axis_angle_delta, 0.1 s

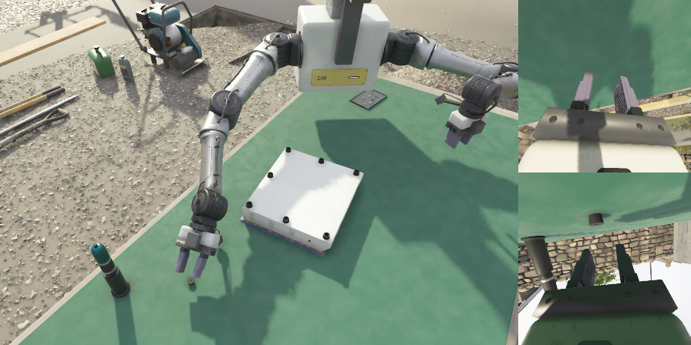R 817 -509 63, 80 -31 -51, 36 93 0, 36. L 460 298 168, 1 0 -100, -34 94 0, 36. Base. Camera 1295 -343 878, -71 2 -70, 4 100 -1

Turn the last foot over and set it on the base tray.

right position: 0.2 -0.2 -0.1; rotation: -0.05 -0.57 0.82 1.3
left position: 0.0 0.1 0.0
base: 0.0 0.0 0.0
